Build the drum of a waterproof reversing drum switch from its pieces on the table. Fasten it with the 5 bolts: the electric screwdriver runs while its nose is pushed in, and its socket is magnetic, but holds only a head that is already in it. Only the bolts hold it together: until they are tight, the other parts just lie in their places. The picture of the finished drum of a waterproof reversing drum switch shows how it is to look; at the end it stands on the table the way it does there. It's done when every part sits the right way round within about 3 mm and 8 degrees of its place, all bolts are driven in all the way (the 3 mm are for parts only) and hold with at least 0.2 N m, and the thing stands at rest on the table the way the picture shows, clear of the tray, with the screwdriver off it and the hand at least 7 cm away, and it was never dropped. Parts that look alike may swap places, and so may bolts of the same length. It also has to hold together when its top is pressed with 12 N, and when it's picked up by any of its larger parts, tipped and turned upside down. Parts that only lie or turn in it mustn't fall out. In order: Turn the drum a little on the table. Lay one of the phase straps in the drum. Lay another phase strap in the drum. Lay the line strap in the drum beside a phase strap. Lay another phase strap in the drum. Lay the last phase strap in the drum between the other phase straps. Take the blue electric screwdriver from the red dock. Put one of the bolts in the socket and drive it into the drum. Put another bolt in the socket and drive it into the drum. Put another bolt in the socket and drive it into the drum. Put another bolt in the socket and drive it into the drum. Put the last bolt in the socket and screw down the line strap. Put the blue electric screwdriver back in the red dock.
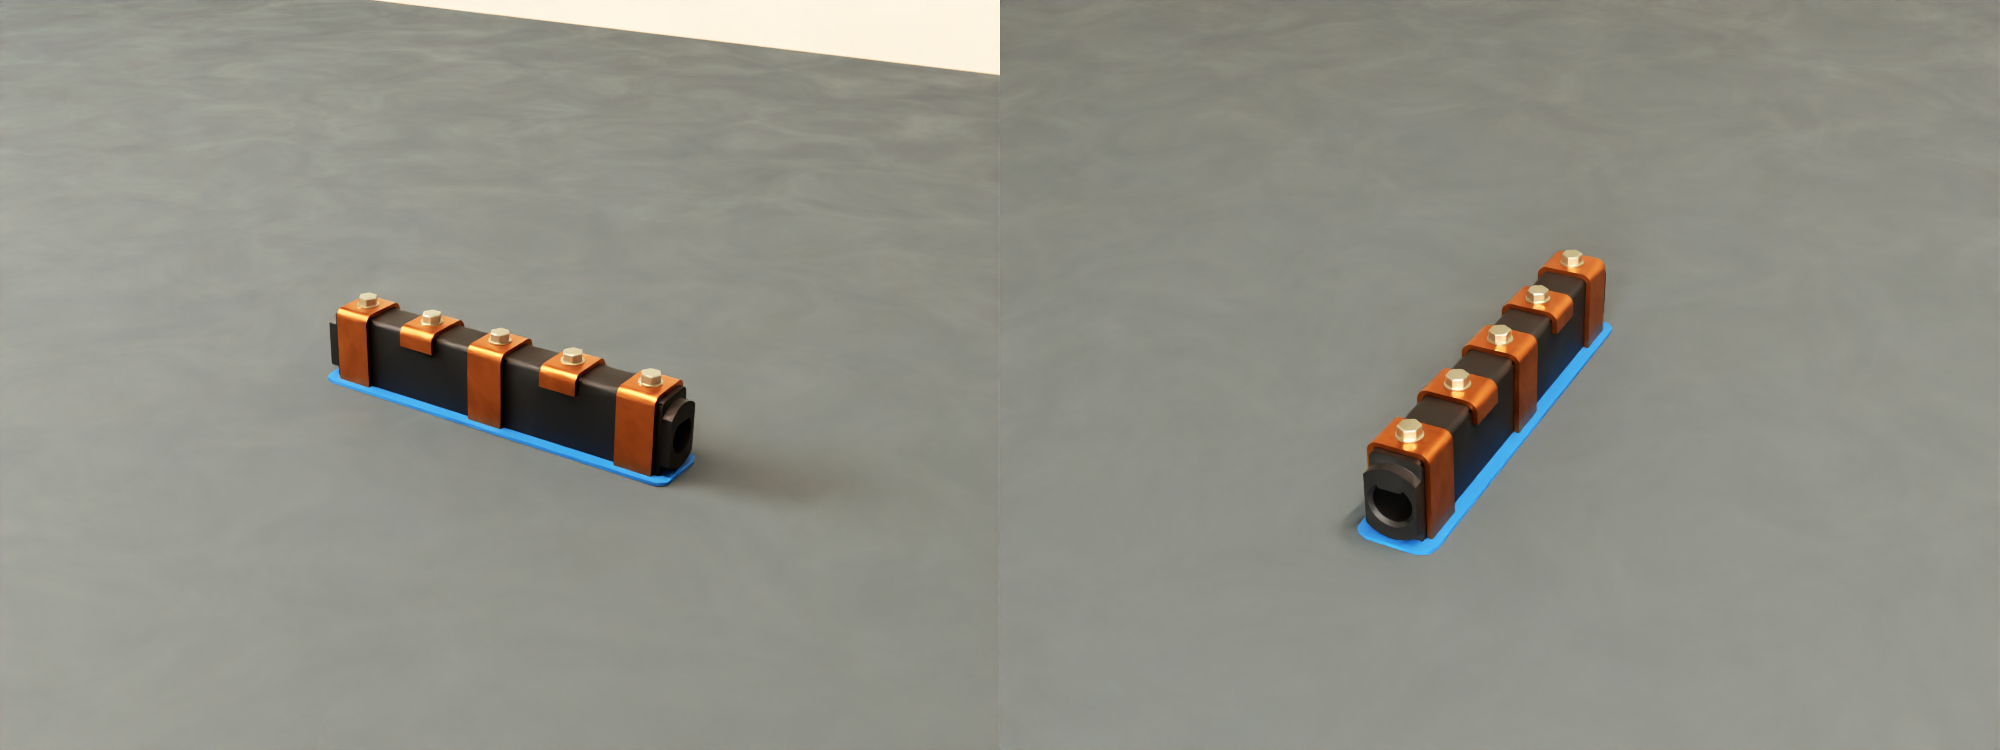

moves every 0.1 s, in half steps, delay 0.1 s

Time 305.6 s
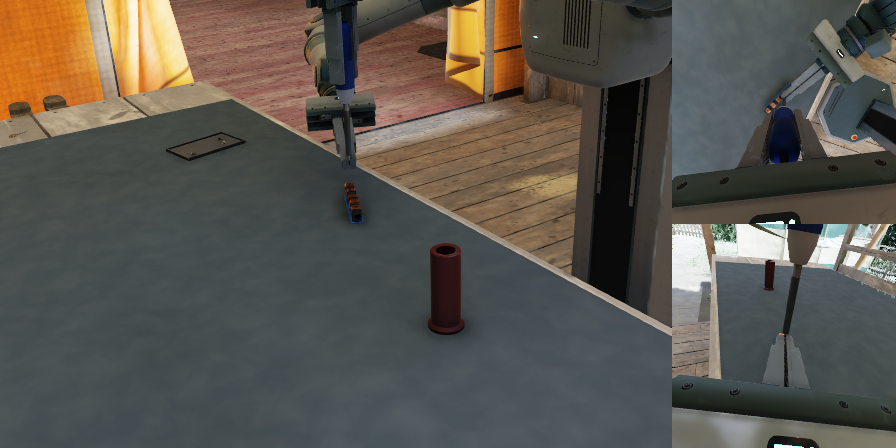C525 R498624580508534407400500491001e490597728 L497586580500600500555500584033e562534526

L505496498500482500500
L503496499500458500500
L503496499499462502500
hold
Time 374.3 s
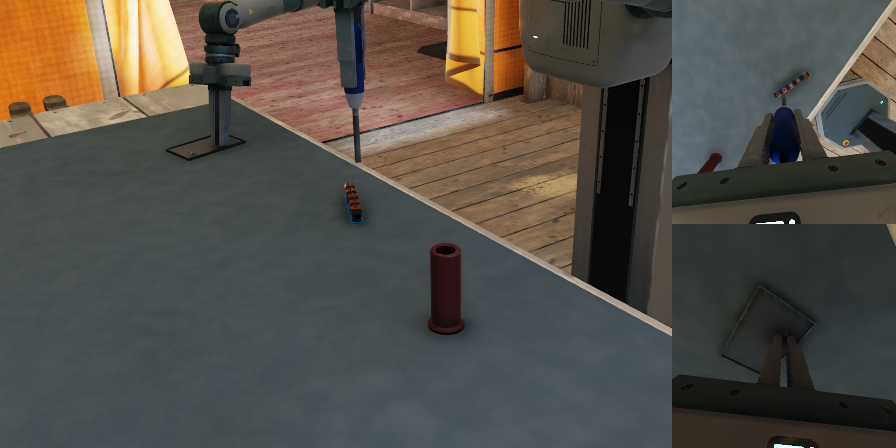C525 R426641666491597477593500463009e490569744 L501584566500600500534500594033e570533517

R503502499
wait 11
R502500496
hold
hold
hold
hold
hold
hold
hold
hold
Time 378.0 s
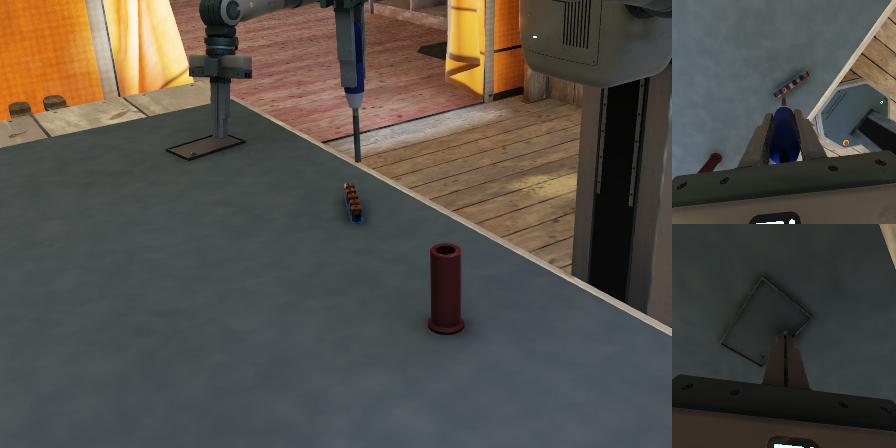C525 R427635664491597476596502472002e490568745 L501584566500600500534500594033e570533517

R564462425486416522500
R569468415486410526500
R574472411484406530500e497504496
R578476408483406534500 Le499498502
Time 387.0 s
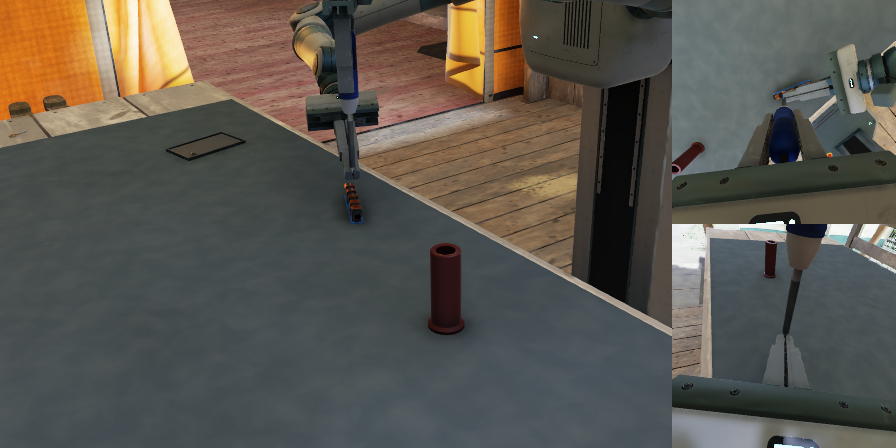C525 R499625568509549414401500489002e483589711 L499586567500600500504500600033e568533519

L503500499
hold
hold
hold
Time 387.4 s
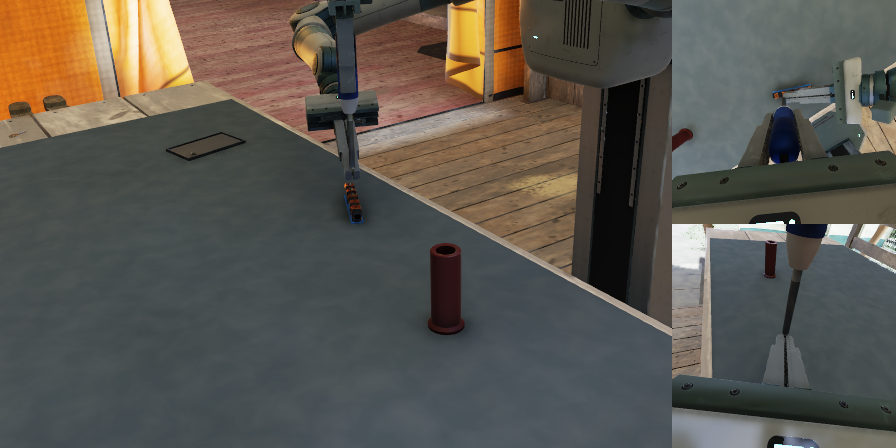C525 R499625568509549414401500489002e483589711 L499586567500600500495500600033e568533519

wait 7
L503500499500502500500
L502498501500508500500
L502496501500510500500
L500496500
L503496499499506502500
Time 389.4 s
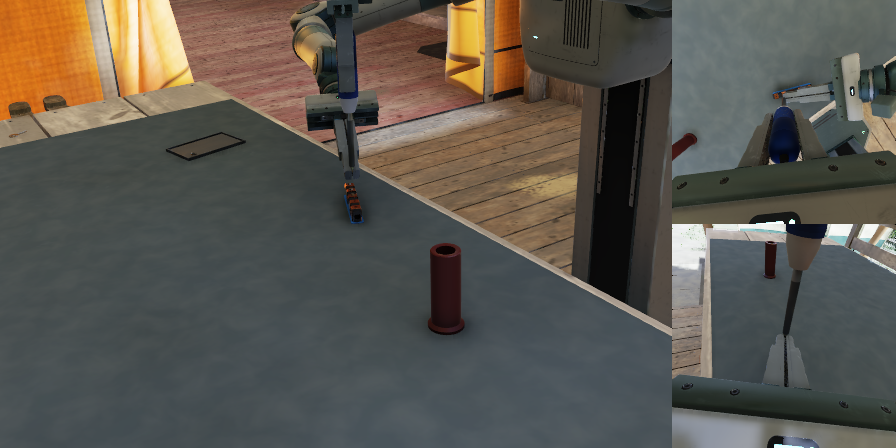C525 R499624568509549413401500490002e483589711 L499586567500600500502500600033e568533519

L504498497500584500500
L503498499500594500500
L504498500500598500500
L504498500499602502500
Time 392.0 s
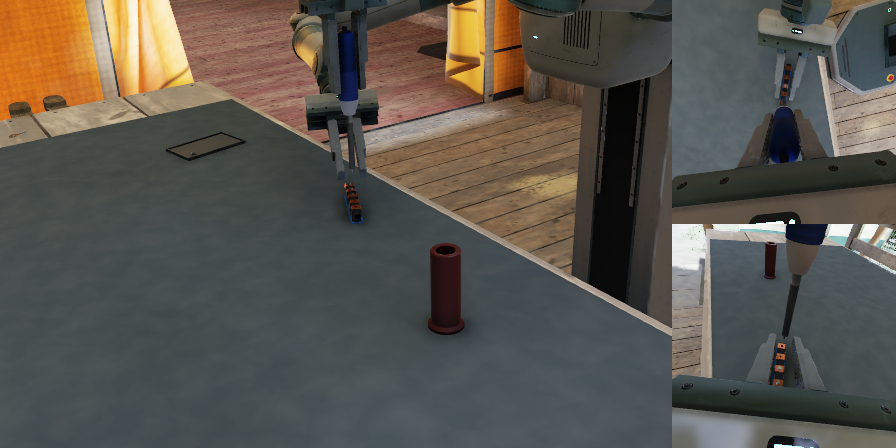C525 R499624568509549413401500489026e483589711 L499587567500600501591500540033e567538519

hold
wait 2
R502494508
R502490517
R501484528
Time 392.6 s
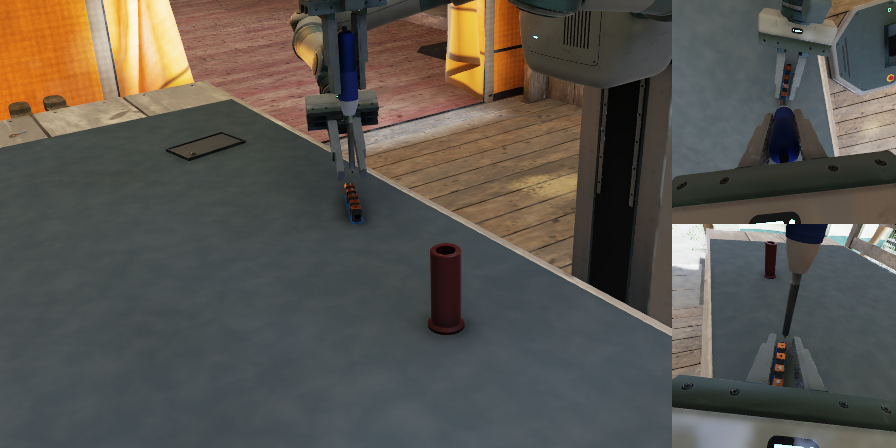C525 R499624569509549413401500490026e483589711 L499587567500600501591500540033e567538519

R501480532
R501488532502500501500 L504506500
R502502530 L505520498
R502522526504500500500 L506540497
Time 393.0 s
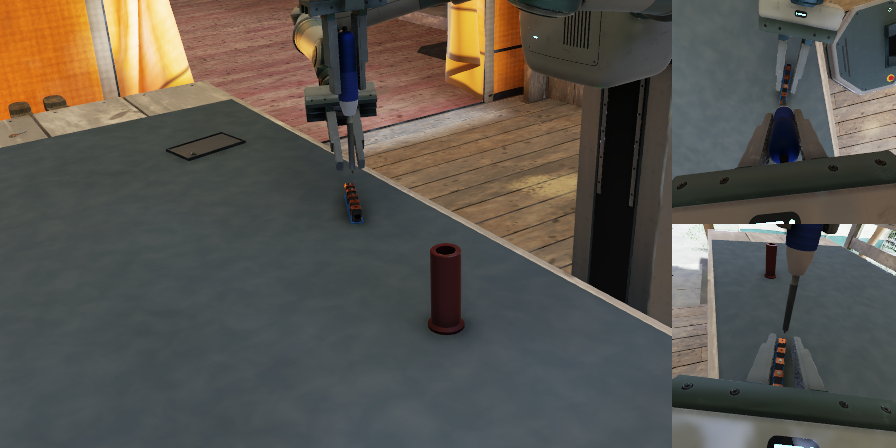C525 R499622574509550414401499490026e483587716 L499587567500600500591500540033e567538519

R502540522507500499500 L507552495e503528490
R502542513 L507552495
R504536505504500500500 L505540496
R503522499 L504524497
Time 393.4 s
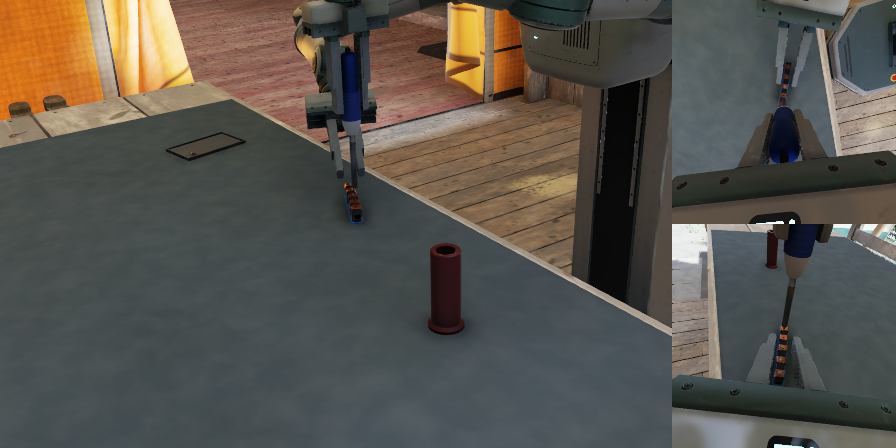C525 R498628577509552415401500490026e484588719 L499596566500600500591500540033e568542517

R504510497502500501500e498496492
hold
hold
hold
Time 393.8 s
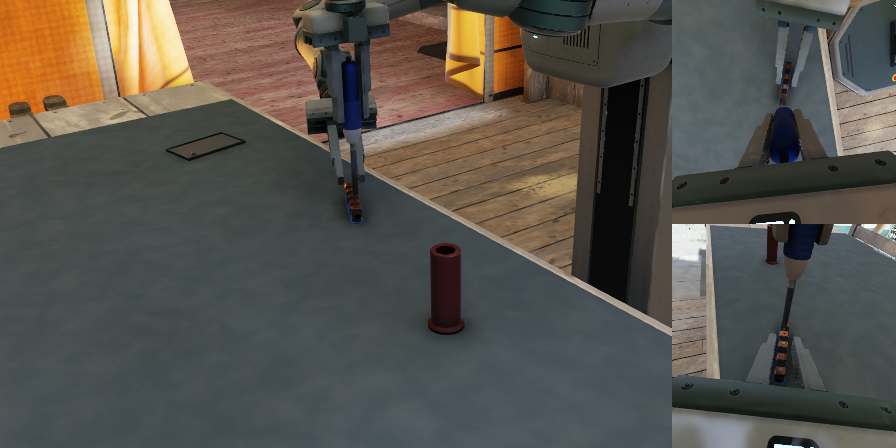C525 R499630577509553416401500490026e484588718 L499599566500600500591500540033e568544517

hold
hold
hold
hold
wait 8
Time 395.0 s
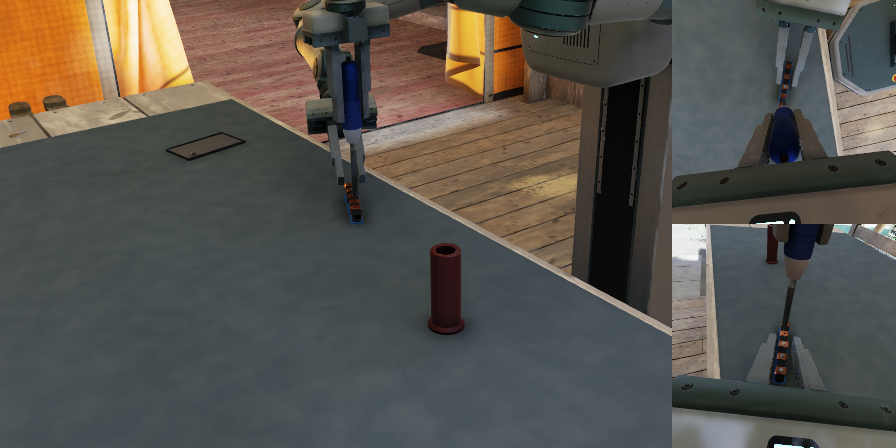C525 R499630577509553416401500490026e484588718 L499599566500600501591500540033e568544517

hold
hold
hold
hold
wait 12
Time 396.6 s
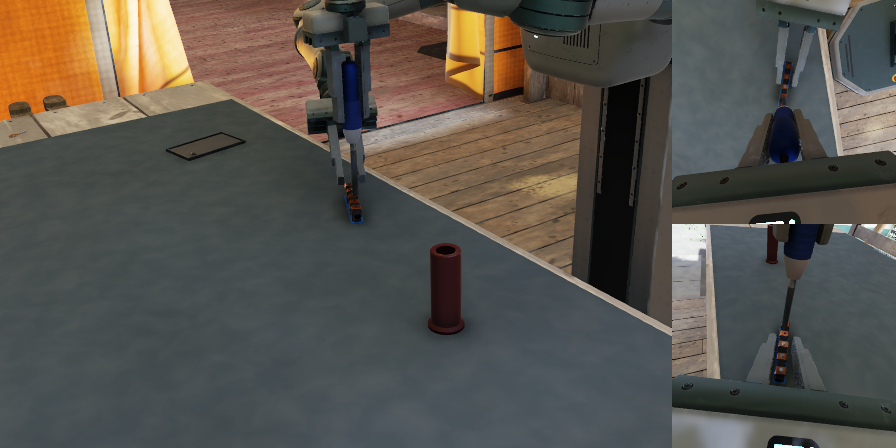C525 R499630577509553416401500490026e484588718 L499599566500600501591500540033e568544517

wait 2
R504500497 L502496501
R504508493 L499498506
R504516489 L497498510
R503522486 L498500508
R504524484 L500500504
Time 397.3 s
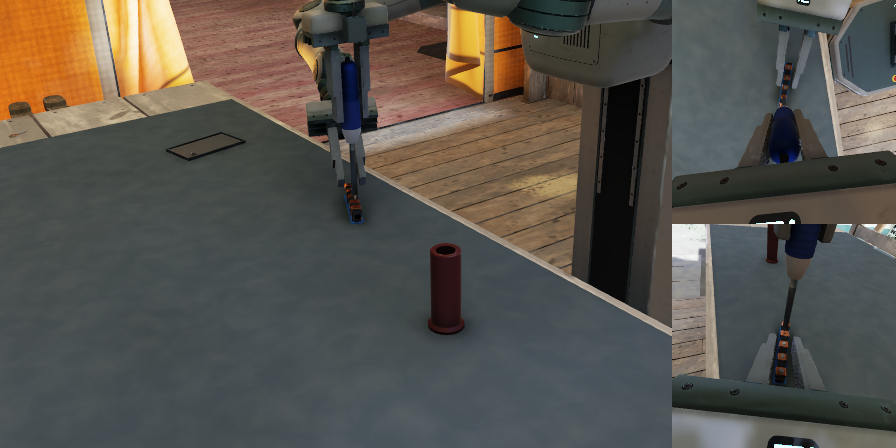C525 R499632576509553416401500490026e485589717 L499599567500600501591500540033e568544517

R504524484 L504500502
R505524482 L504500500
R504522484 L504498502
R503516486 L502498501
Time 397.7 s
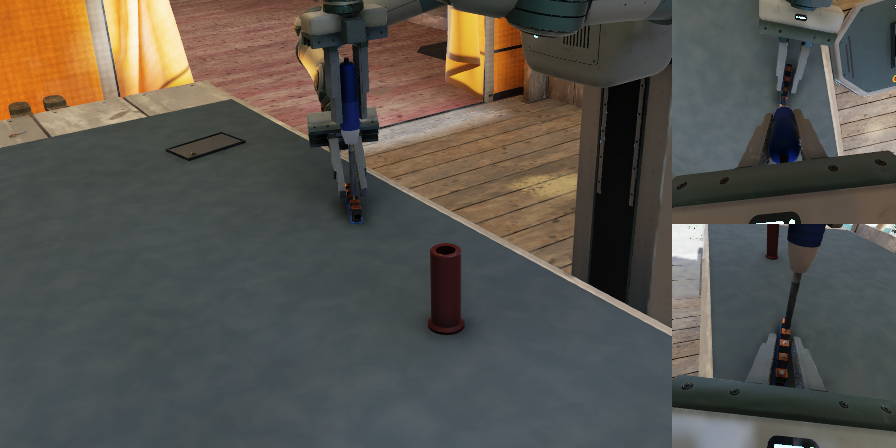C525 R499637573509553416401500489026e485593714 L499599568500600500591500540033e567544517

L499498502
L500498500
R503500499 L502496496
L506496497
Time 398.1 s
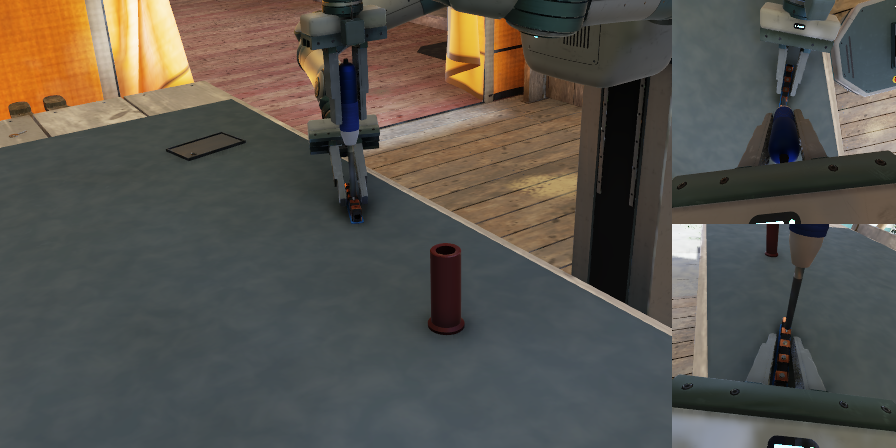C525 R499638572509553416401500490026e485594713 L498600568500600501591500540033e567544518

L508496498
hold
L505496503
hold
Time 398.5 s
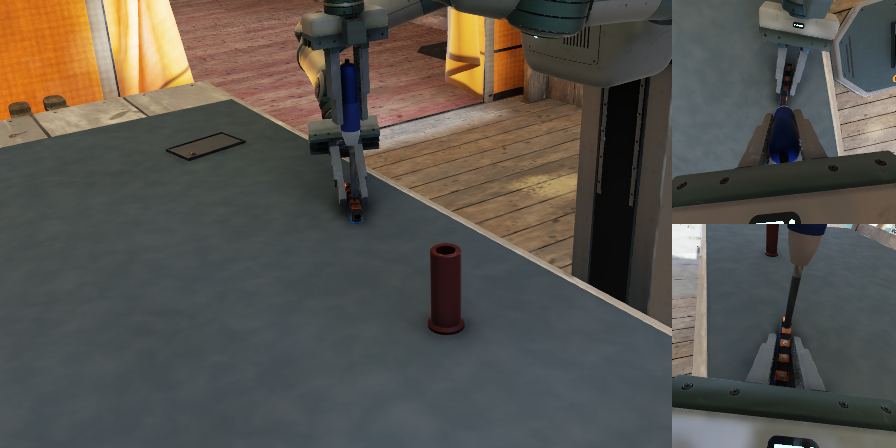C525 R499639572509553416401500490026e485594713 L499600567500600500592500540033e568545517

L502498501
L501498498
hold
L501500498
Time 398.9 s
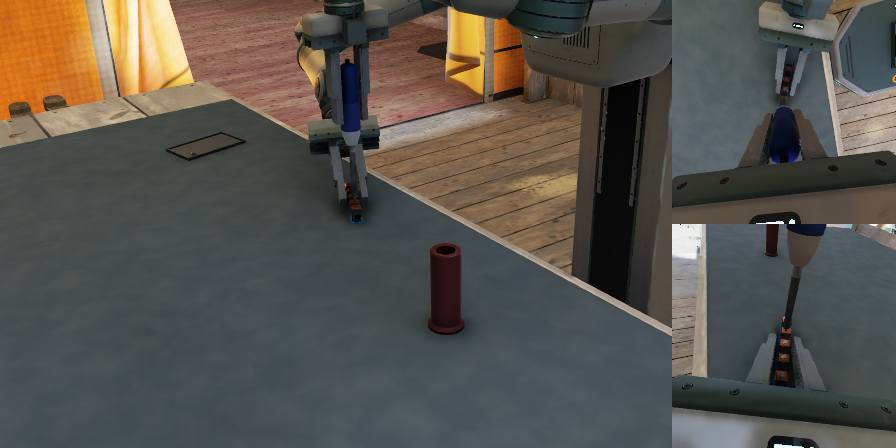C525 R499639572509553416401500490026e485594713 L499600568500600501591500540033e567545517

hold
hold
hold
hold
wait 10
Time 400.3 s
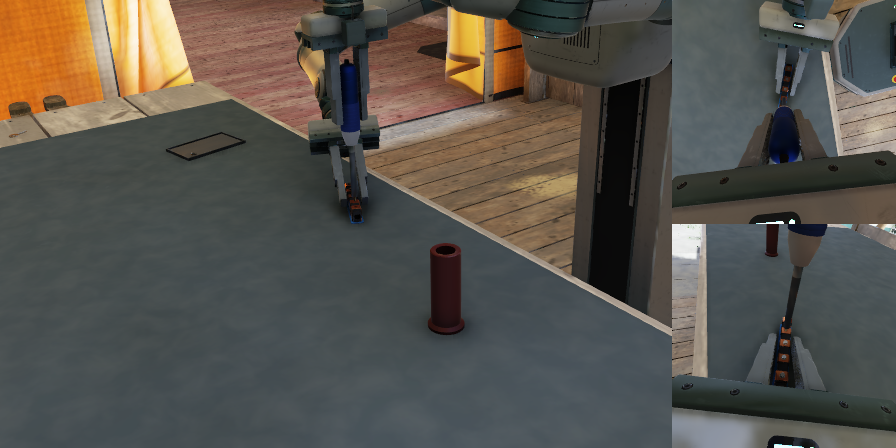C525 R499639572509553416401500490026e485594712 L499600567500600501591500540033e567545517

L501498498
L501496498
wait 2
L501492498
hold
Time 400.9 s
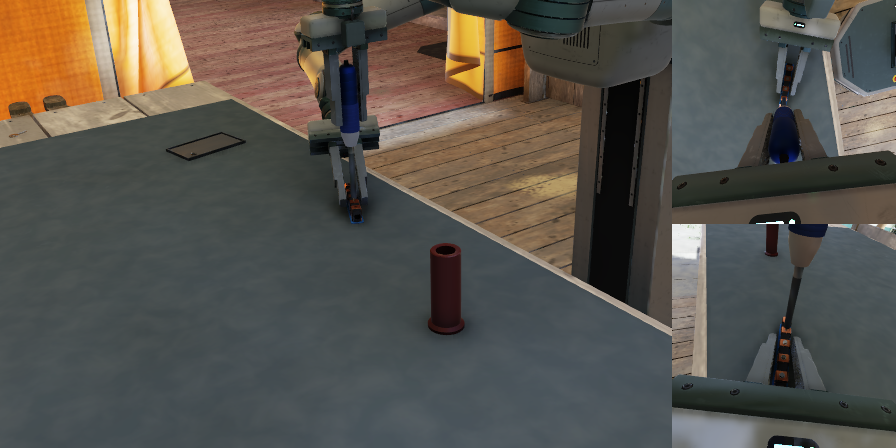C525 R499639572509553416401500490026e485594712 L498600567500600501591500540033e567545517

hold
L500496500
hold
L504498502
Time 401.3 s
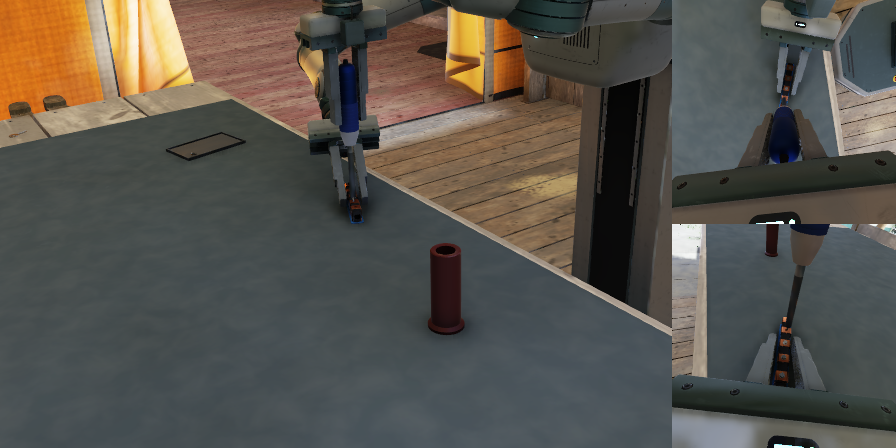C525 R499639572509553416401500490026e485594713 L498600567500600501591500540033e567545517

L505500503
hold
hold
hold
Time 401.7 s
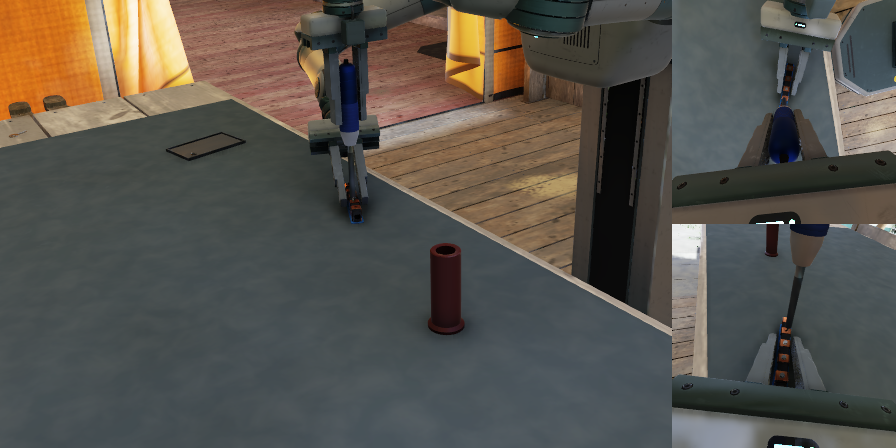C525 R499639572509553416401500490026e485594713 L498600567499600500591501540033e567545517

hold
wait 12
L503496499
L503490499
L504486497
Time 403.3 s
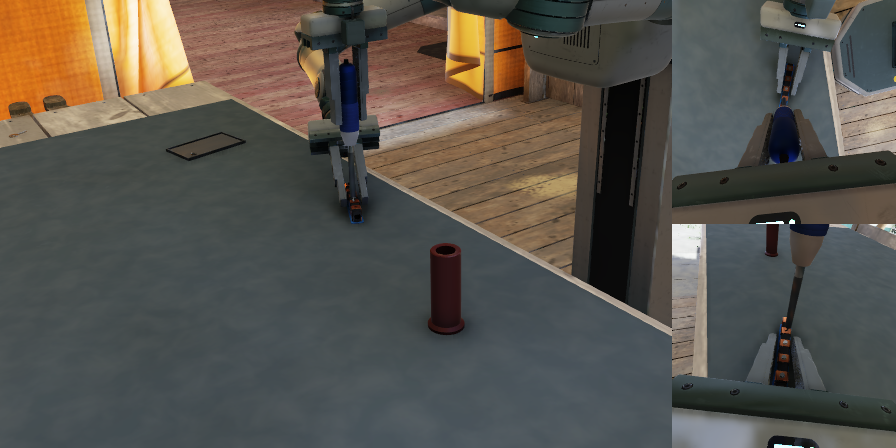C525 R499639572509553416401500490026e485594712 L498600567500600500591500540033e567545517

L505484496
hold
hold
L503494499
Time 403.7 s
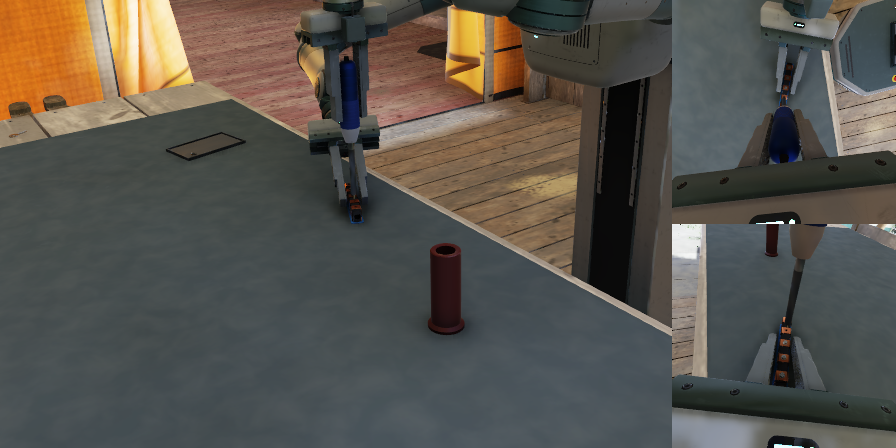C525 R499639572509553416401500490026e485594713 L499598567500600501591500540033e568544517

hold
hold
hold
hold
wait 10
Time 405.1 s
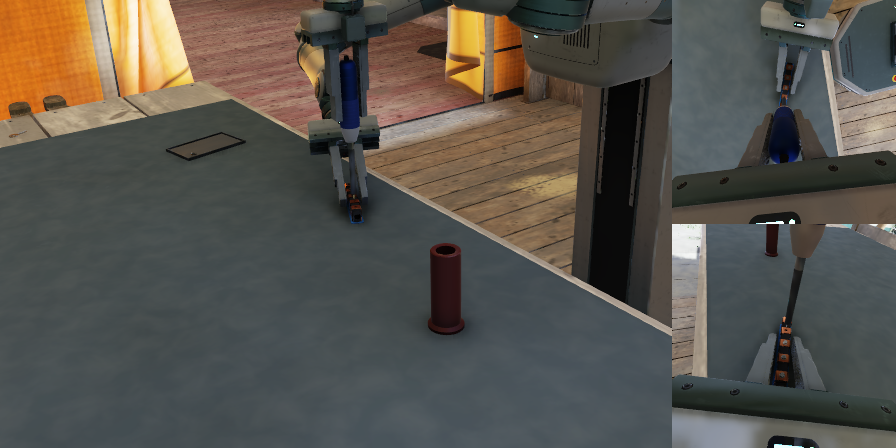C525 R499639572509553416401500490026e485594713 L499598567500600501591500540033e568544517

hold
hold
hold
hold
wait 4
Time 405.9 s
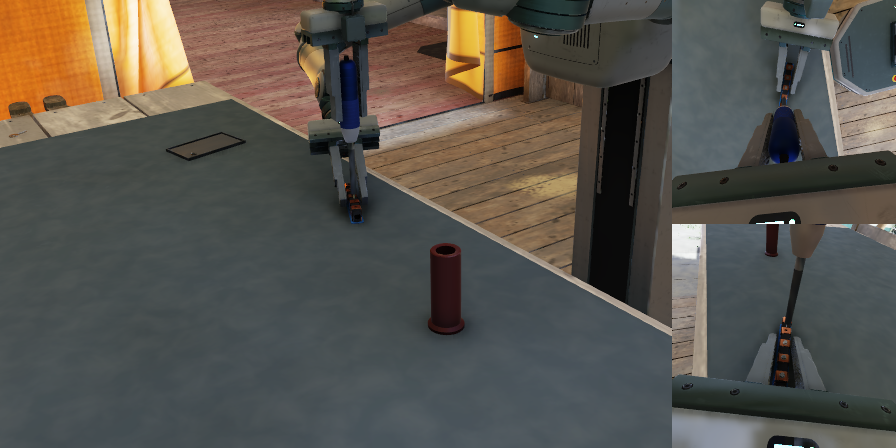C525 R499639572509553416401500490026e485594713 L499598567500600501591500540033e568544517

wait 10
L502498501
L502500505
L502502505
L503502504
L504502502
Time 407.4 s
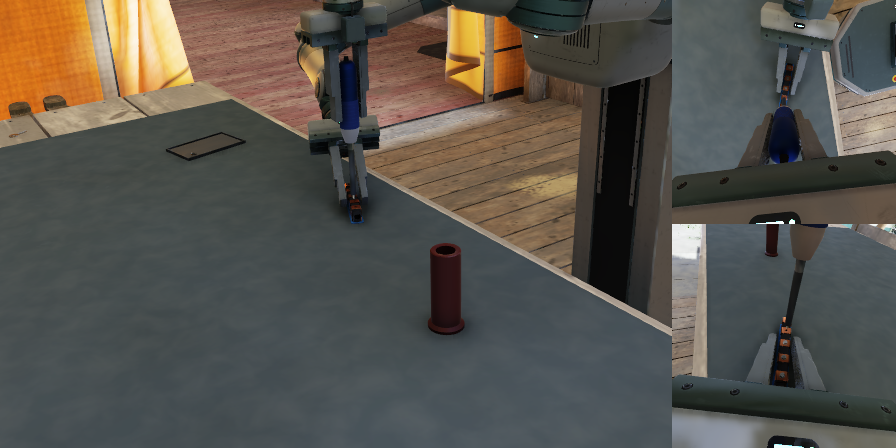C525 R499639572509553416401500490026e485594713 L498599567500600500591500540033e567544518

hold
L503500499
hold
L504498497
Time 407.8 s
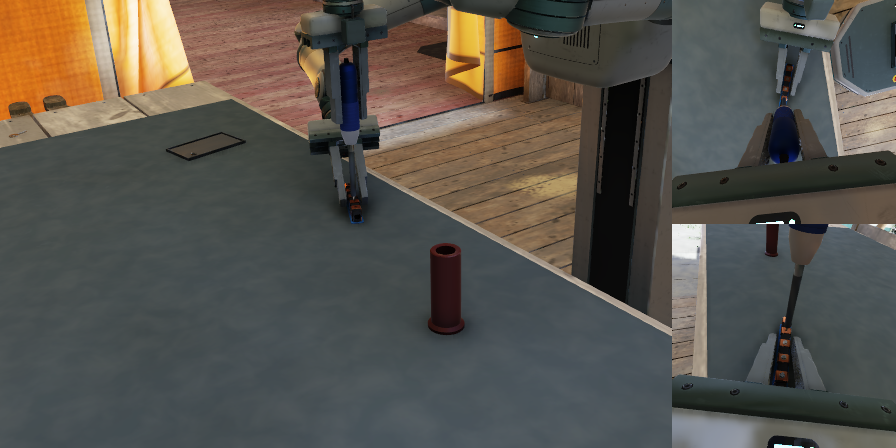C525 R499639572509553416401500490026e485594713 L498600567500600500591500540033e567544517

hold
L505498498
L505498503
hold
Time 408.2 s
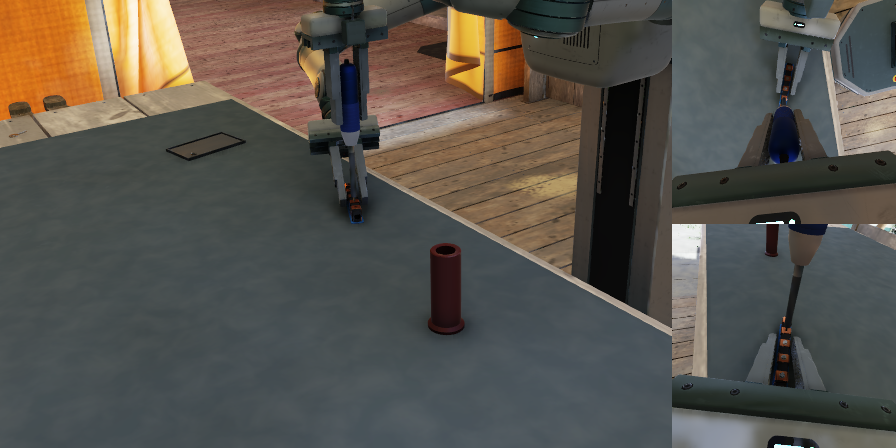C525 R499639572509553416401500490026e485594713 L499600567500600501591500540033e568545517

L502498505
L499496502
L498496499
hold
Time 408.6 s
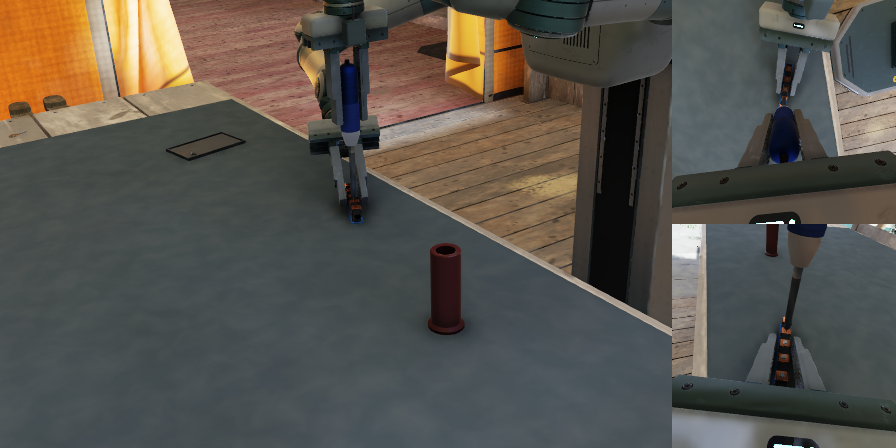C525 R499639572509553416401500490026e485594713 L499600568500600500592500540033e567545517

L504496497
L505498498
hold
hold
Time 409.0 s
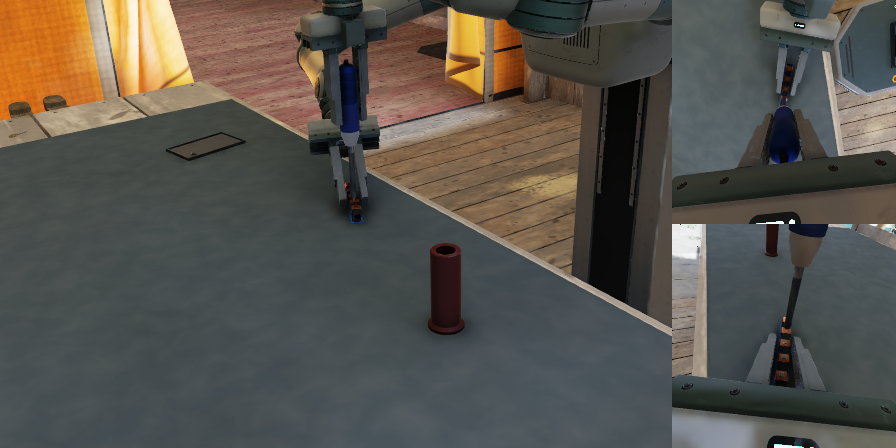C525 R499639572509553416401500490026e485594713 L498600567500600501591500540033e567545517

hold
hold
L502496501
hold
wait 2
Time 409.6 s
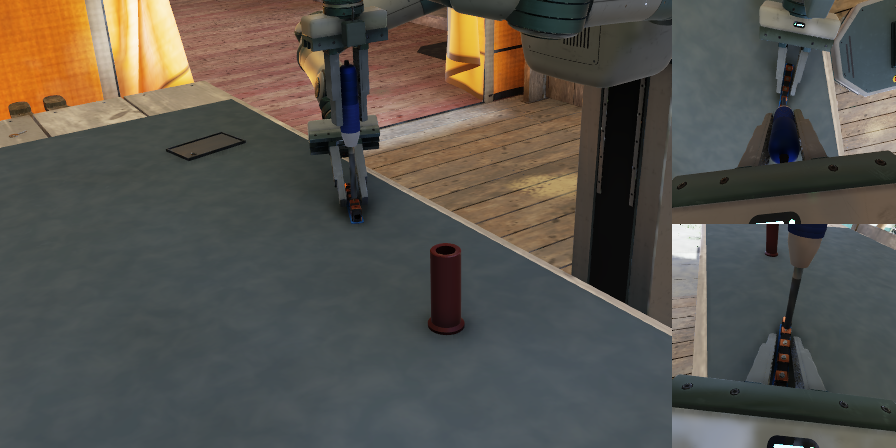C525 R499639572509553416401500490026e485594713 L499600567500600501591500540033e567545517

hold
hold
hold
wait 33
R502498501500500500495
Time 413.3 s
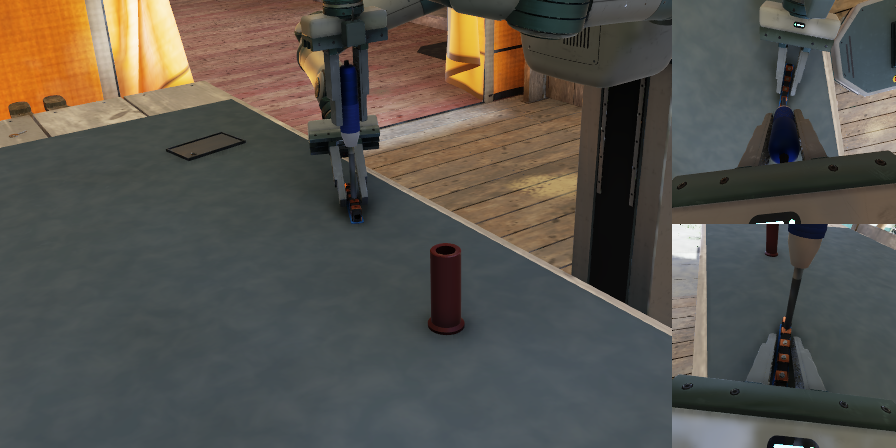C525 R499639572509553416401500490026e485594713 L499600567500600500591500540033e567545517

L502498501
R502498501500500500494
L504500502
R504498500500500500493 L504500500
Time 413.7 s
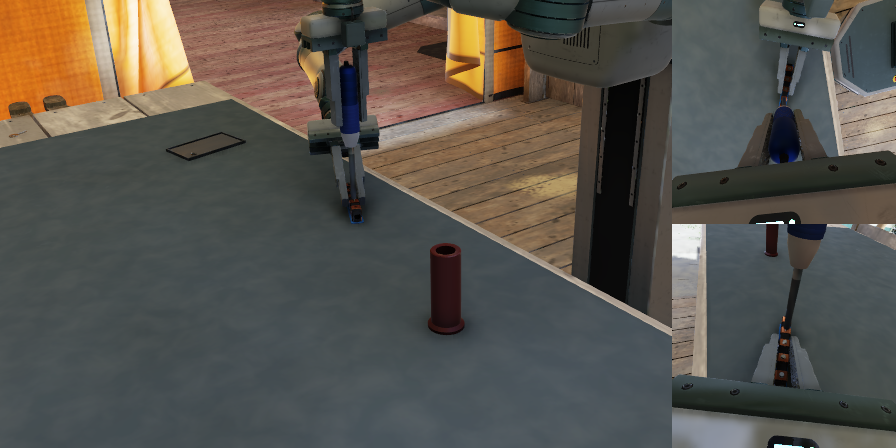C525 R499639572509553416401500490018e485594713 L498600567500600500591500540033e567545517

L504500497
L503498495
L504498493
hold
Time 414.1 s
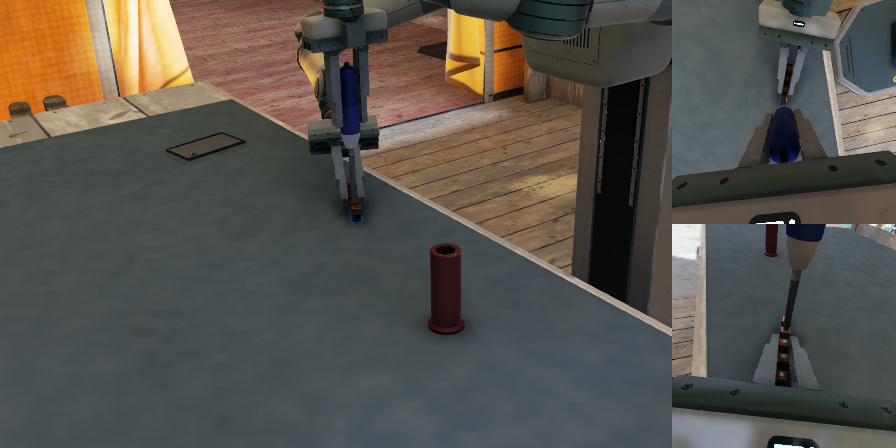C525 R499639572509553416401500490016e485594713 L499601567500600501592500540033e568545517

R504498500
R503500499
L502500501
L504502502
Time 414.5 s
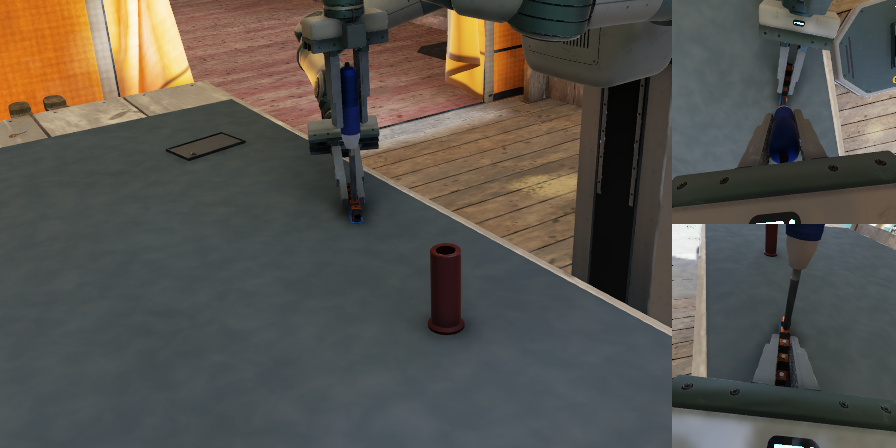C525 R499639572509553416401500490016e485594713 L499601567500600501591500540033e568546517

L501504503
L502506501
L502508501
L504508502
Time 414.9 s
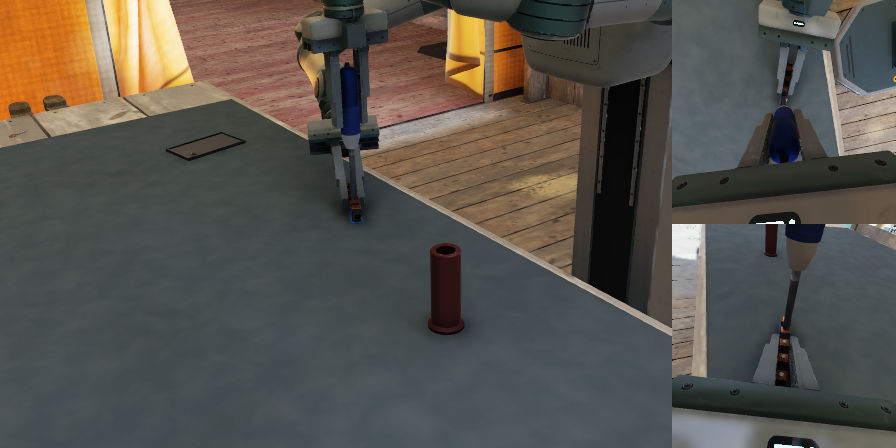C525 R499639572509553416400500490016e485594713 L499601567500600501591500540033e567546517

L504508502
L502508501
L502508496
L503510495
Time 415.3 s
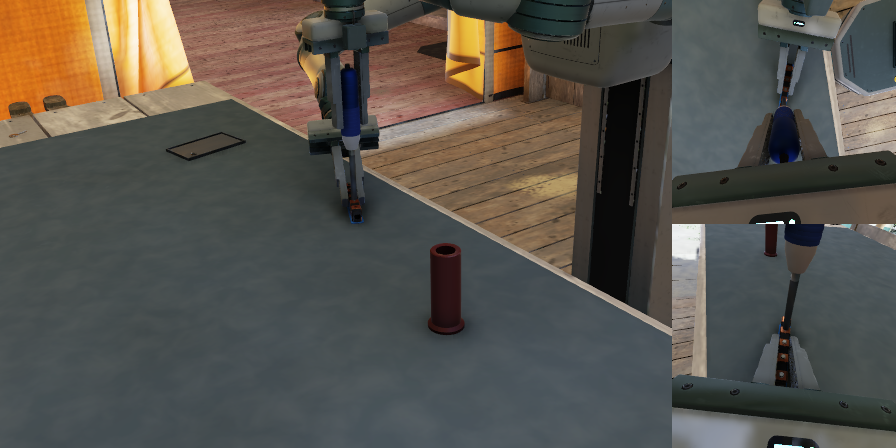C525 R499639572509553416400500490016e485594713 L499602567500600500591500540033e567546517

hold
L504510497
L503510499
hold
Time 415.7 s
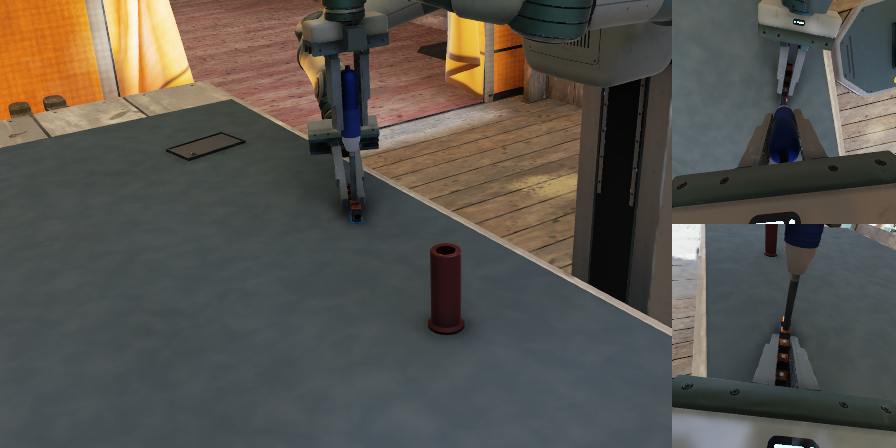C525 R499639572509553416400500490016e485594713 L499602567499600501591500540033e568546517

hold
hold
L503508499
hold
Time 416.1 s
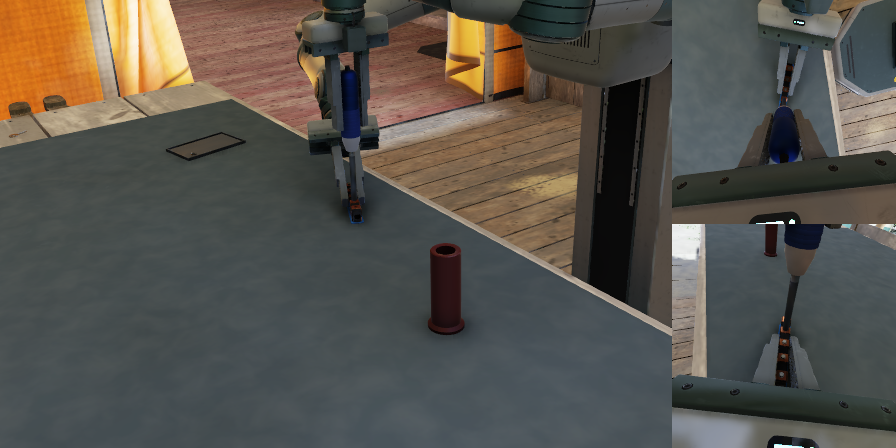C525 R499639572509553416400500490016e485594713 L499602567500600501591500540033e568546517

hold
hold
hold
hold
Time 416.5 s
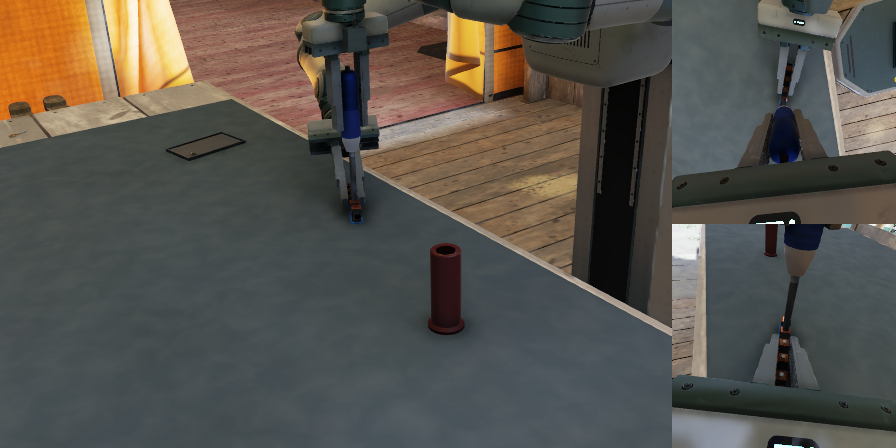C525 R499639572509553416400500490016e485594713 L499602567499600501591500540033e568546517

hold
hold
hold
hold
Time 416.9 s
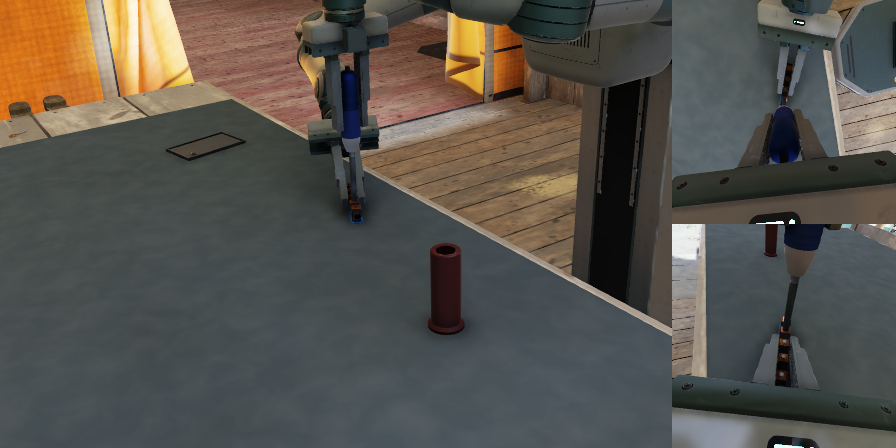C525 R499639572509553415400500490016e485594713 L499603567500600501591500540033e568546517

hold
L503506499
hold
hold
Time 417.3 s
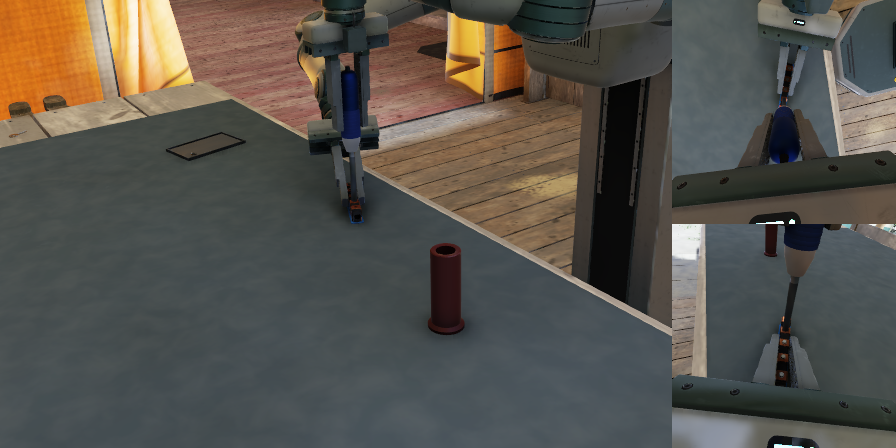C525 R499639572509553415400500490016e485594713 L499603567499600501591500540033e568546517

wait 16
L503504499
L503496499
L501490498
L501486498
L503486499
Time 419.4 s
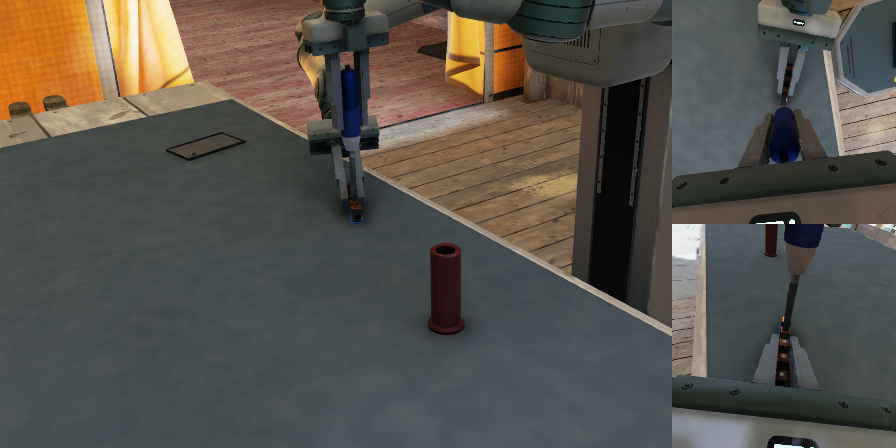C525 R499639572509553415400500490016e485594713 L499602567500600501591500540033e568546517

L503482499
L504476500499498502500
L503472499500492500500
R504500500502500501515 L505468496500482500500
